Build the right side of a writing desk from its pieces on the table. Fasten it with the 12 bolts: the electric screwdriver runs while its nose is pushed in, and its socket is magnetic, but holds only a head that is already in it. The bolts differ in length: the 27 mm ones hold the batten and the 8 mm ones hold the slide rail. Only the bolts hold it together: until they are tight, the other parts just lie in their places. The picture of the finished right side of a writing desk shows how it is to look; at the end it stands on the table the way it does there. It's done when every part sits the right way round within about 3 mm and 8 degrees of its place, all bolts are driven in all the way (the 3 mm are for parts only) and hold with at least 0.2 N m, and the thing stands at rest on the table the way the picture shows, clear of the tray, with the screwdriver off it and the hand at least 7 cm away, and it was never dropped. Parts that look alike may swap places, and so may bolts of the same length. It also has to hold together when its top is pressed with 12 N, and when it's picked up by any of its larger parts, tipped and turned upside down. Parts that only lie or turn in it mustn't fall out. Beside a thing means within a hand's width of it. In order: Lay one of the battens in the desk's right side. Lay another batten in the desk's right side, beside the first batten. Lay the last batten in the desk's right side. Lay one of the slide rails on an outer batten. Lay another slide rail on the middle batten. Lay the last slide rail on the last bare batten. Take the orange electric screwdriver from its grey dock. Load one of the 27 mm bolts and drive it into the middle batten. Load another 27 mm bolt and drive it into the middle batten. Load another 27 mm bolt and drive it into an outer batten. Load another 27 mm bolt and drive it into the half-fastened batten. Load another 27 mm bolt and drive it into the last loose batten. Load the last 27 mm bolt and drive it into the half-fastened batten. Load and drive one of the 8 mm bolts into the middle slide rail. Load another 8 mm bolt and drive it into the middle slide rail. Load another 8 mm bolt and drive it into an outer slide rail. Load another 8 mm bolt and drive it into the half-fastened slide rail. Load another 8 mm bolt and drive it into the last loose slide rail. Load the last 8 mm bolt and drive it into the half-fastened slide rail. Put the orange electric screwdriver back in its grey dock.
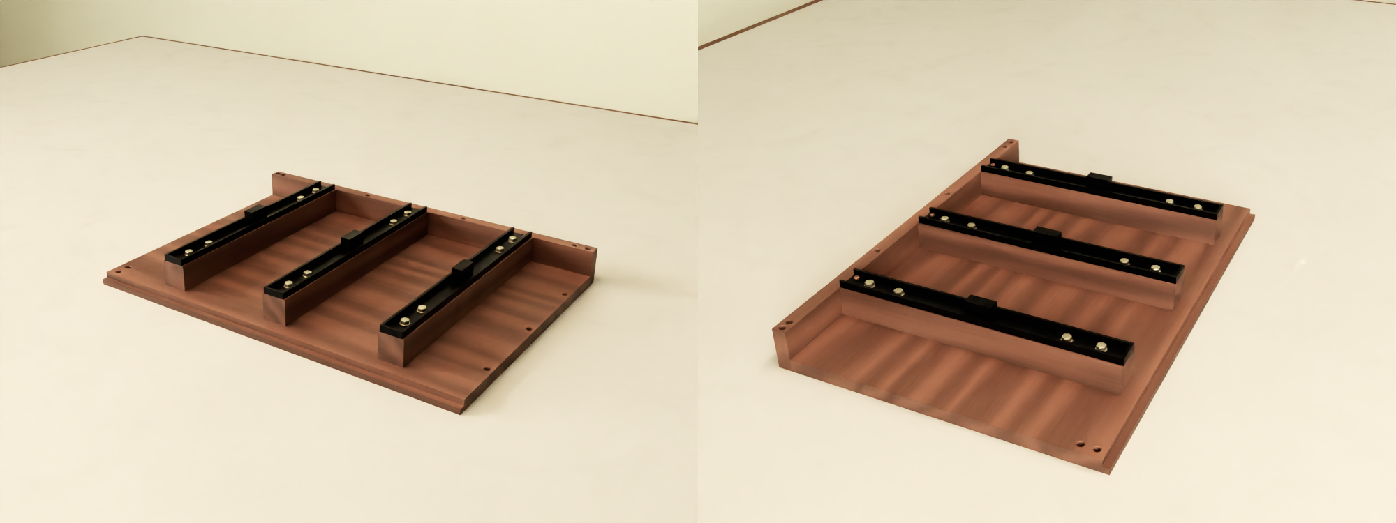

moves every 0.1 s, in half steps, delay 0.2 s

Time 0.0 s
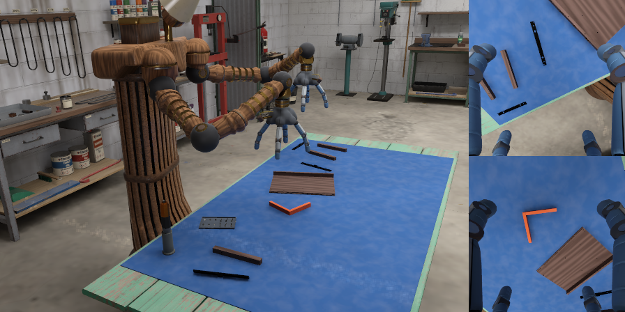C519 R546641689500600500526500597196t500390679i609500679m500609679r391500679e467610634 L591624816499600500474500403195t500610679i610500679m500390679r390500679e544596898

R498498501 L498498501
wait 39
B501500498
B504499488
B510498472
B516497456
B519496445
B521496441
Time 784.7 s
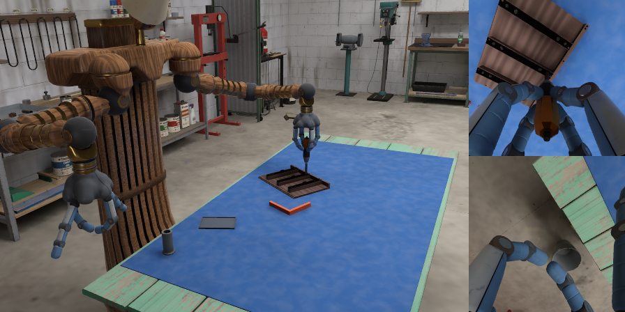C519 R399639512500600500594500465006t500487663i636500666m500513663r354500657e318586575 L585667765501600497475503597024t500521679i521500678m500477679r479500678e519611846

Lt503472482
Lt503472481
Lt503472481
Lt503472482
Lt503472482
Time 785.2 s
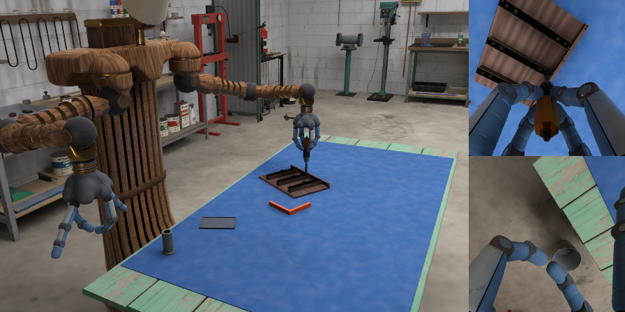C519 R399639512500600500594500465006t500487663i636500666m500513663r354500657e318586575 L585667765501600497475503597024t500521679i521500678m500477679r479500678e519611846

Lt503472482
Lt503472482
Lt503472482
Lt503472482
Lt503472482r527499483
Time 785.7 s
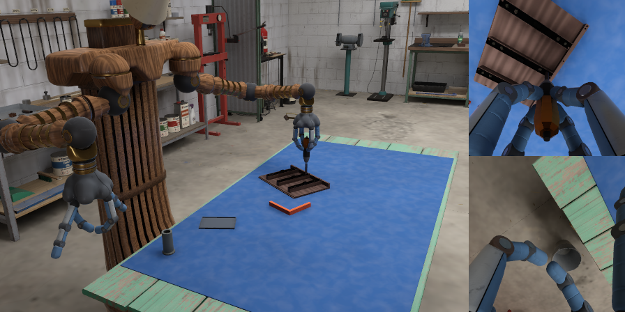C519 R399639512500600500594500465006t500487663i636500666m500513663r354500657e318586575 L585667765501600497475503597024t500521679i521500678m500477679r479500678e519611846

Lt503472482
Lt503472482
Lt503472482
Lt503472482
Lt503472482
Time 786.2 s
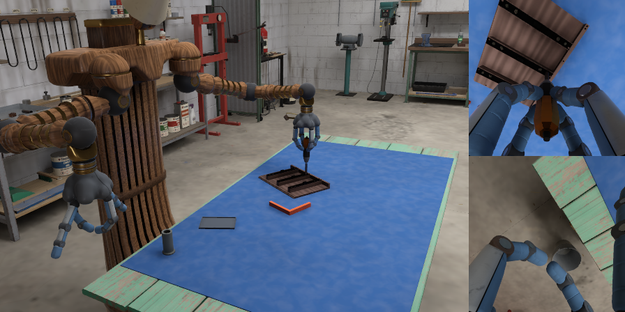C519 R399639512500600500594500465006t500487663i636500666m500513663r354500657e318586575 L585667765501600497475503597024t500521679i521500678m500477679r479500678e519611846

Lt503472482
Lt503472482
Lt503472482
Lt503472482
Lt503472482
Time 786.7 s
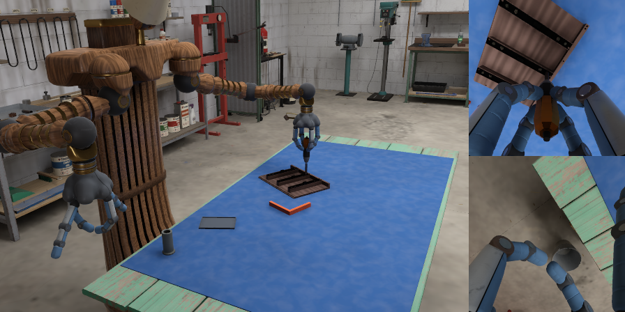C519 R399639512500600500594500465006t500487663i636500666m500513663r354500657e318586575 L585667765501600497475503597024t500521679i521500678m500477679r479500678e519611846

Lt503472482
Lt503472482
Lt503472482
Lt503472482
Lt503472482
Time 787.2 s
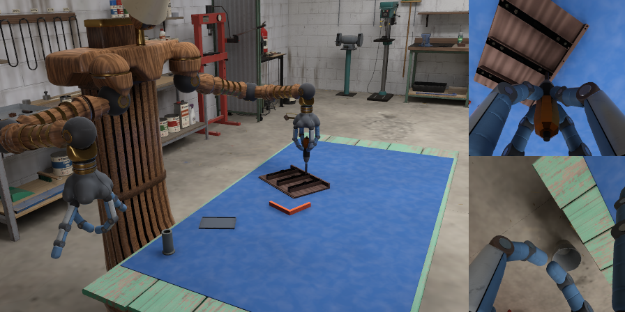C519 R399639512500600500594500465006t500487663i636500666m500513663r354500657e318586575 L585667765501600497475503597024t500521679i521500678m500477679r479500678e519611846

Lt503472482
Lt503472482
Lt503472482
Lt503472482
Lt503472482
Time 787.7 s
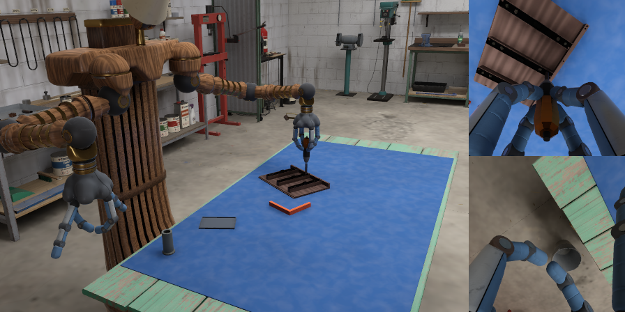C519 R399639512500600500594500465006t500487663i636500666m500513663r354500657e318586575 L585667765501600497475503597024t500521679i521500678m500477679r479500678e519611846

Lt503472482m501538474
Lt503472482
Lt503472481
Lt503472481
Lt503472481
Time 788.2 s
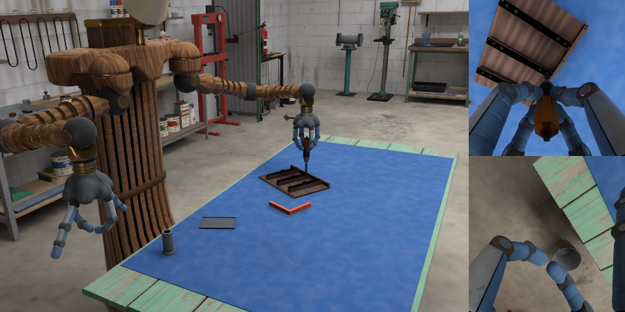C519 R399639512500600500594500465006t500487663i636500666m500513663r354500657e318586575 L585667765501600497475503597024t500521679i521500678m500477679r479500678e519611846

Lt503472482i471501483
Lt503472482
Lt503472482
L497500503t503472482i471501482r527500483
L497492503t503472482
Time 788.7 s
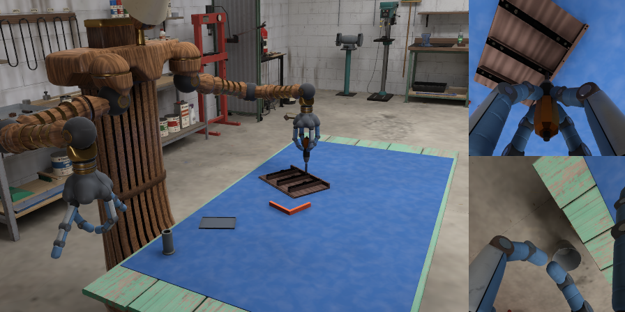C519 R399639512500600500594500465006t500487663i636500666m500513663r354500657e318586575 L585667765501600497475503597024t500521679i521500678m500477679r479499678e519611846

L499494501t503472482
L500498503t503472482
L498502504t503472482
L497506503t503472482
L499510501t503472482
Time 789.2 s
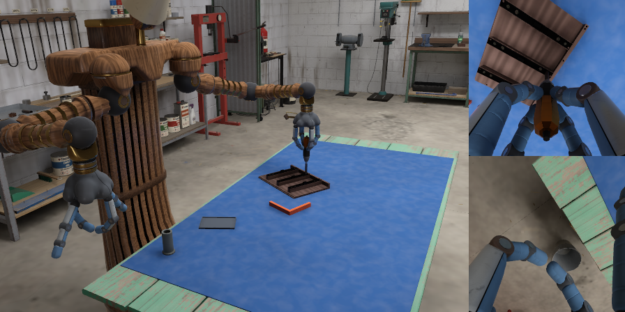C519 R399639512500600500594500465006t500487663i636500666m500513663r354500657e318586575 L585666764501600497475503597024t500521679i521500678m500477679r479500678e519611846

L500512503t503472482
L500510503t503472482
Lt503472482i472504483m506538474r528496483
Lt503472482i475509484m512538474r530492482
Lt502472482i476511484m514538474r530490482
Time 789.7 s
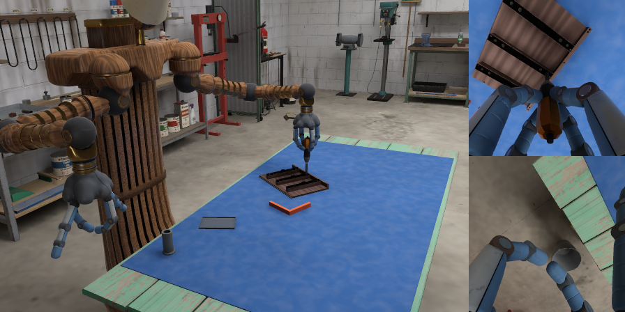C519 R399639512500600500594500465006t500487663i636500666m500513663r354500657e318586575 L585667764501600497474503597024t500520679i518495677m491477678r476504679e519612846

Lt502472482i476507485m509538474r530494482
Lt503472482i474503485r528497483
Lt503472482i473500484m500538475r526500484
Lt503472482i472499484m498538475
Lt503472482m497538475r525502485
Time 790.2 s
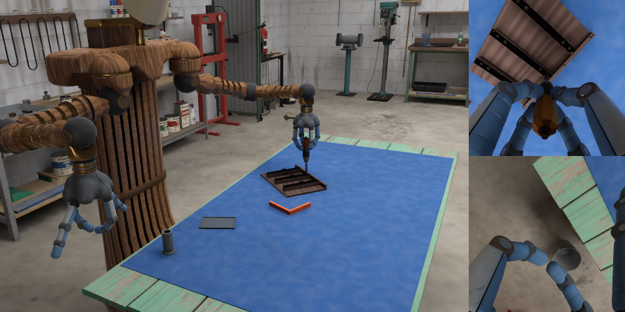C519 R399639512500600500594500465006t500487663i636500666m500513663r354500657e318586575 L585667764501600497475503597024t500521679i523503679m505477679r481497677e519612846

Lt503472482i471498483
Lt503472482i469498482
Lt503472482i469498481m498538475r525502484
Lt503472482
Lt503472482i470498482m498538475
